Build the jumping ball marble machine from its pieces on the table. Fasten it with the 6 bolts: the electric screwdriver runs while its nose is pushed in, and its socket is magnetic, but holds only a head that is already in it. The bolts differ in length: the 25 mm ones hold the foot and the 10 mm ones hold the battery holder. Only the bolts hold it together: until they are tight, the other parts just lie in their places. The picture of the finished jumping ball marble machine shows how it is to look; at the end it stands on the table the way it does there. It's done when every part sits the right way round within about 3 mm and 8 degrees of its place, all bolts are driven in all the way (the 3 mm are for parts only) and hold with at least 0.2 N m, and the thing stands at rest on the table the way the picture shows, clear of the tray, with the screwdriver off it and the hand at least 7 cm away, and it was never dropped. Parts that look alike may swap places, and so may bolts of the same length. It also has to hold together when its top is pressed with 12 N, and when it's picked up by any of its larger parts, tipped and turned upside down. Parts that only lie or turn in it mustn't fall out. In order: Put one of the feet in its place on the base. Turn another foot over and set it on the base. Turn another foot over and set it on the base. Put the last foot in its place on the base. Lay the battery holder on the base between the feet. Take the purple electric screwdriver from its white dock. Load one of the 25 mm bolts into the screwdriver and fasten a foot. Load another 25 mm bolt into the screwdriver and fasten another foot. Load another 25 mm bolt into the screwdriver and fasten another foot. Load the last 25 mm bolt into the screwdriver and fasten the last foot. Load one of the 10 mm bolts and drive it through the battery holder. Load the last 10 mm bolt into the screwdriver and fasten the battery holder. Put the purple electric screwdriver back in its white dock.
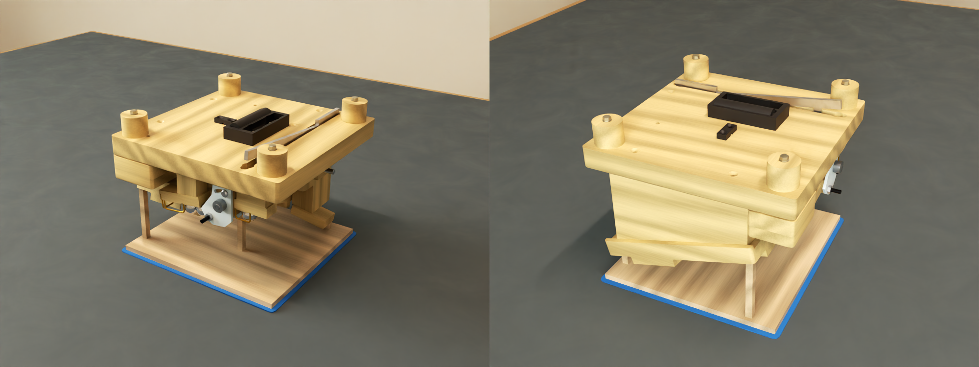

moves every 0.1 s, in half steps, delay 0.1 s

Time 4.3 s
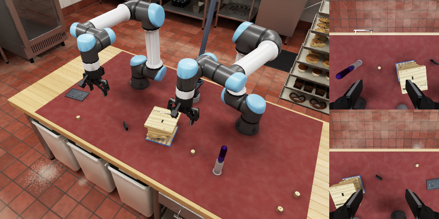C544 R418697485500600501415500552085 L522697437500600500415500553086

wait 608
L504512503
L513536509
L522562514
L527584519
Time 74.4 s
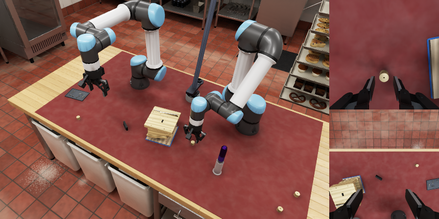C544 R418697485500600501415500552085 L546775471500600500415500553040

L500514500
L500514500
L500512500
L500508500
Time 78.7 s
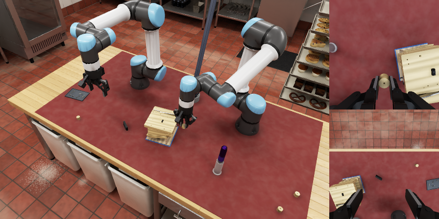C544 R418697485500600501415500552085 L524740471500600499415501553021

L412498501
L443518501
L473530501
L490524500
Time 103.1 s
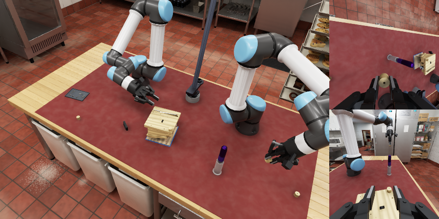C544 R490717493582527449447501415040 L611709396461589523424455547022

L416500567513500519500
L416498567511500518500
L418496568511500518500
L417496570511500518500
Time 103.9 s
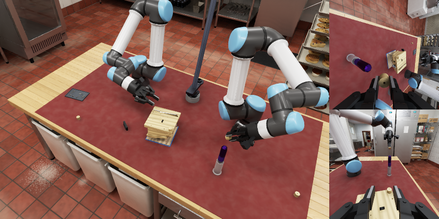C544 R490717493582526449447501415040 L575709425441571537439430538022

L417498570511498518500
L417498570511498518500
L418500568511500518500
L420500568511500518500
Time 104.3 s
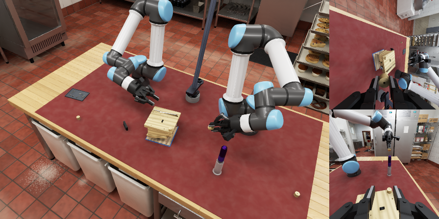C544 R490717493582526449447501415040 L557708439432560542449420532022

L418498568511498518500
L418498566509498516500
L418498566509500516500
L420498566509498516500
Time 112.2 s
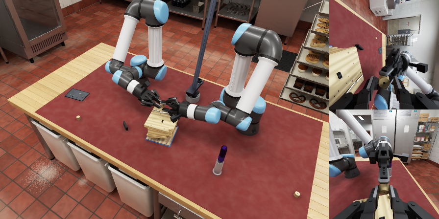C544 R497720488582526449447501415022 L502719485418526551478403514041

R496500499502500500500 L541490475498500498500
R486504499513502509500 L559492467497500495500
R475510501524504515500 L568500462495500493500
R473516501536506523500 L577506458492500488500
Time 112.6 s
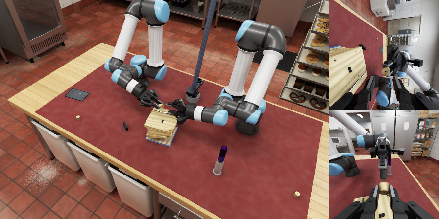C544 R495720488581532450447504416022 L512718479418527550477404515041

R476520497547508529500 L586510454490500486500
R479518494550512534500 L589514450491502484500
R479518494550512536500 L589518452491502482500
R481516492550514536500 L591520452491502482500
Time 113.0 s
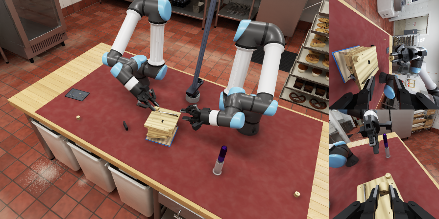C544 R489725487566566464437521425022 L533721468421539547468408521041

R485516493550514534500 L593522453489502482500
R485516493550516534500 L591520450490502480500
R485516491550516534500 L591520448490502480500
R485518491548518534500 L589520448490502480500
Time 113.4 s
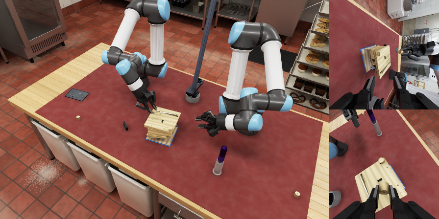C544 R486728486543589487423529443022 L552725457426551544457414527041

R487520491548520534500 L590520446488502477500
R487520493547520533500 L589520448488502477500
R487522493548520536500 L589520448488502477500
R487526493546524535500 L590520446486502477500
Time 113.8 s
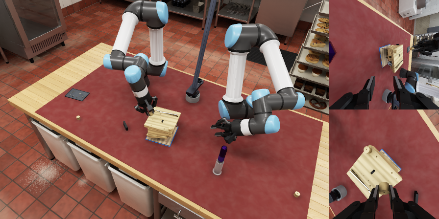C544 R483732485523597511411525462022 L569729448434563540446423533041

R487530493544524535500 L590522446486502477500
R485534493544526535500 L590520444486500477500
R485536493542528535500 L588520446488500477500
R491540496532520524500 L588520444486500477500
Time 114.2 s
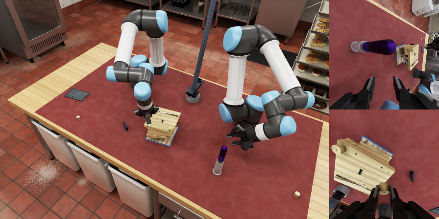C544 R480738483502592540401508486022 L589733436444576533435435540041

R496540497518510514500 L591522442486502477500
R498528498507504505500 L593522442486500475500
R500510498502502502500 L594522445486500475500
L594520445486500477500
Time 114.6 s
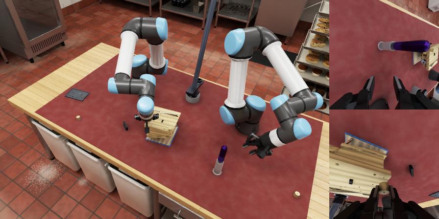C544 R478744483497586551400500494022 L608737425457586526426450546041

L594520445486500477500
L592520446486500477500
L592520446486500477500
L594520447488500479500
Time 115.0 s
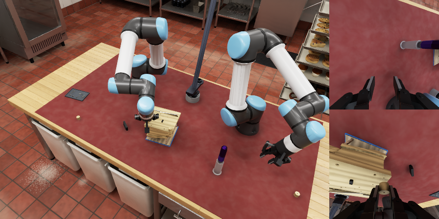C544 R479744483497586551400500494022 L628741414471594518420465550041

L592520446488500479500
L594520447488500479500
L596520447487498481500
L594524445489498482500
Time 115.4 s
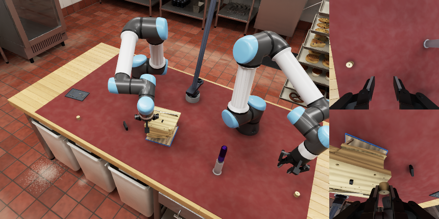C544 R479744483497586551400500494022 L650745402484598510417482552041

L588530446489500482500
L574550453489500484500
L562570463490498486500
L541582475490500486500
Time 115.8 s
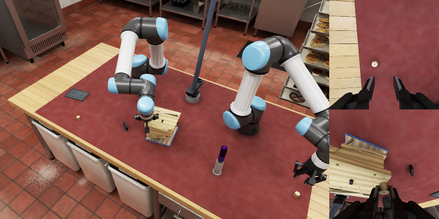C544 R479744483497586551400500494022 L667755392494600504415493552041

L523584484492500488500
L510568492494500491500
L505552495
L503530496
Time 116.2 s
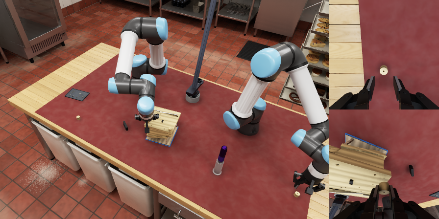C544 R479744483497586551400500494022 L670769391500600501415499553041

L500514500
hold
hold
hold
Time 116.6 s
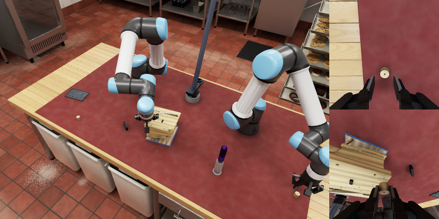C544 R479744483497586551400500494022 L670771390500600500415500553041

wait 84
R500506500 L498506500
R500514500 L496514497
R502516500 L496520497
R502514500 L496520499
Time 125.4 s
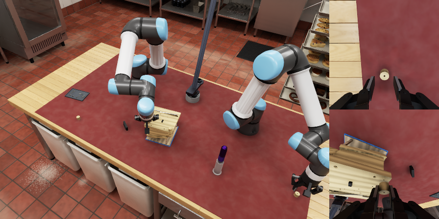C544 R479746483497586551400500494022 L670773390501600500415501553041

R500512500 L498518502
R500508500 L500516502
R500506498 L500516500
R500504498 L500514498
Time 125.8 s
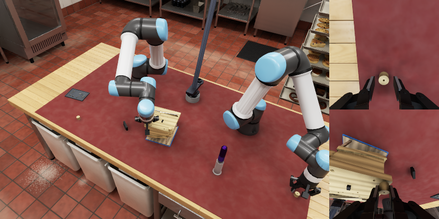C544 R479748483497586551400500494022 L669777390501600500415500553041

R500504500 L500510500
R500502500500500500515
R500502500500500500509
hold
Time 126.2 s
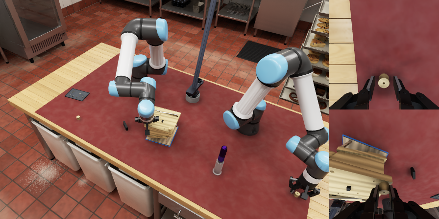C544 R479749483497586551400500494029 L669779390501600500415500553041

hold
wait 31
L500500500500500500468
hold
hold
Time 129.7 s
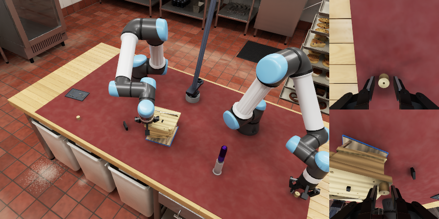C544 R479749483497586551400500494031 L669779390501600500415501553038

hold
R500492500
R500474502498498498500
R502458502489494492500 L500492500
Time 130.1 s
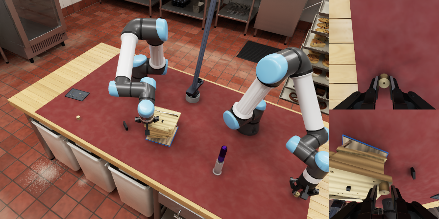C544 R479747483497586551400500494031 L669779390501600500415501553021

R507454505476484479500 L500470498
R511460508465476469509 L500442498502500502500
R508466510458472465500 L500416500503500505500
R509472508456474465500 L500402502507500507500
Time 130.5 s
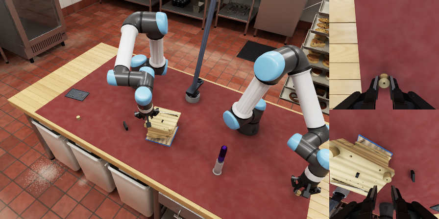C544 R480739484505593537402512483031 L669773390500600500415500553021

R509474506454476465500 L497398506508500510500
R511476506453476467500 L486402511508500512500
R511476508453478467500 L468406518508500514500
R510478510453480467500 L450420527510500514500
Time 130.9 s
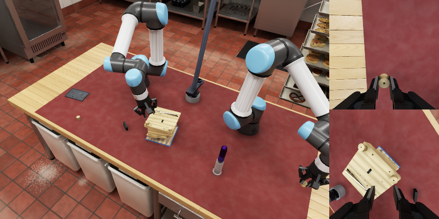C544 R482734485525596508413526458040 L668752391494600504415493553021

R511478508450482466500 L430440537511500516500
R509478508450484466500 L418464545511500516500
R509478508452484466500 L413482550511500516500
R508476510450484466500 L411488552511500518500
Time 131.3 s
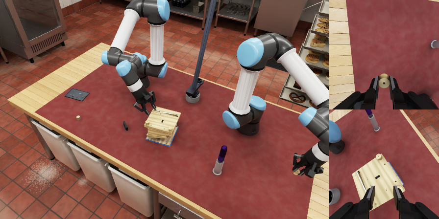C544 R485729487548585481427527437040 L654739399484598510417481552021

R510476510450486466500 L409488552513500519500
R510474512450488466500 L409488552513500519500
R512472512450490466500 L408488554513500519500
R511472514451490468500 L410490556512500521500
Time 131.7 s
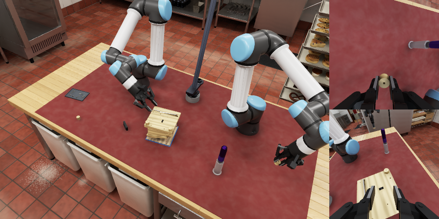C544 R487724489570559460440517422040 L635736410472594518420467550021

R513472515455492471500 L410490554512500521500
R514476513464494477500 L408490554512500521500
R509488508482496486500 L406488553512500521500
L407488551512500521500
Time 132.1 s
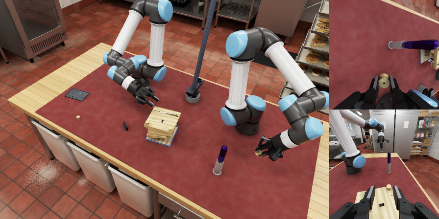C544 R490718492581529449447501415040 L615734421459588525425452546021

L407488551512500521500
L407486551514500521500
L409486550514500521500
L409488548512500523500
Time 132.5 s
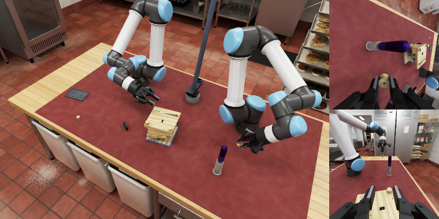C544 R490717493582526449447501415040 L595731432448579533433439542021

L409488552512500523500
L408486554512498521500
L407486551512498521500
L407488549512500521500
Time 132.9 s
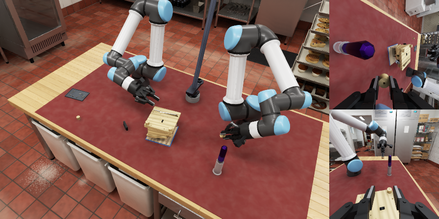C544 R490717492582526449447501415040 L575728443437567539443426536021

L409488552512500521500
L411486552511498518500
L411486552511498518500
L410488554511498518500
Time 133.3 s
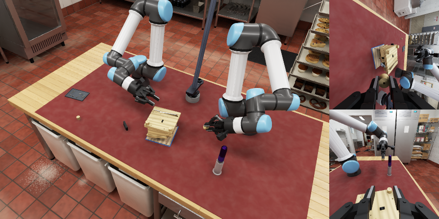C544 R490717492582526450447501415040 L555725454430555544453417530021

L408490554511498518500
L411490552509498518500
L411492552509498516500
L411492552509498516500
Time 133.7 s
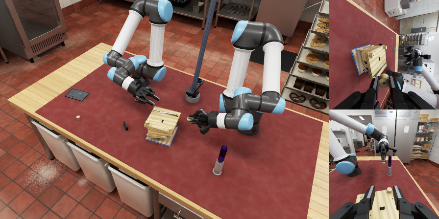C544 R490717492582526450447501415040 L533722467423542548465409523021

L409492552507498516500
L411490552508498514500
L415488551508498514500
L426490545506498511500
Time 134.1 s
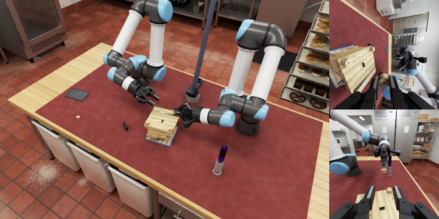C544 R490717492582526449447501415040 L516721477421534551472406518021

L440492537506498511500
L456496528
L479500514
hold
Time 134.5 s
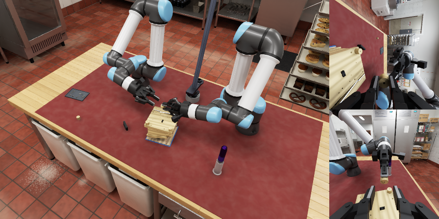C544 R490717493582526449447501415040 L502719485418528550477404515021

L500502500502500502500
hold
L500500500
hold
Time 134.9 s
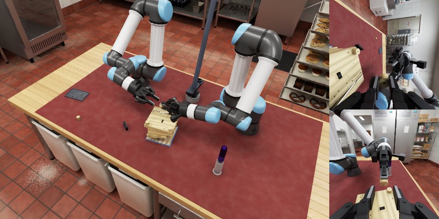C544 R490717493582526449447501415040 L502719485418526551478403514021

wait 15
R500500498
R509502496
R518504491
R520504490
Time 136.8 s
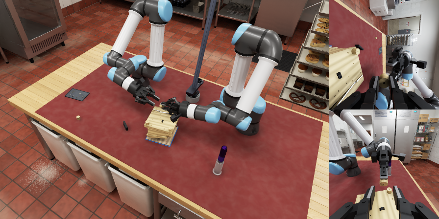C544 R491718492582526450447501415040 L502719485418526551478403514021

R518506489
R516506491
R516506493
R514504492
